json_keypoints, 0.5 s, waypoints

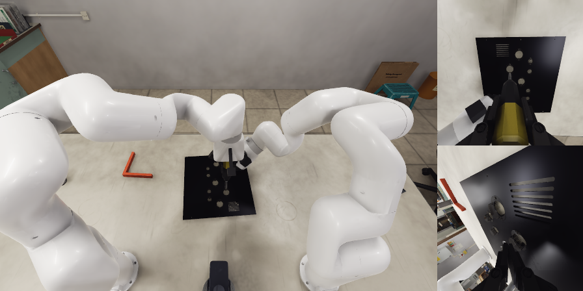R 451 -33 42, -25 70 -67, -14 -71 -69, 6. L 371 -30 190, 0 1 -100, -7 100 1, 33. Camera -82 0 806, 66 0 -75, 0 -100 0
{"right": {"points": [481.7, -117.0, 122.7, 453.2, -24.2, 51.0, 449.5, -42.4, 33.4]}, "left": {"points": [371.5, -30.6, 310.4, 369.5, -3.3, 190.6, 373.3, -56.1, 190.2]}}

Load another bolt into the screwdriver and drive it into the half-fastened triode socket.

{"right": {"points": [480.0, -114.8, 117.8, 451.2, -21.6, 46.7, 447.1, -40.5, 28.5]}, "left": {"points": [371.4, -29.9, 318.8, 369.9, -19.6, 198.8, 371.3, -39.7, 198.8]}}
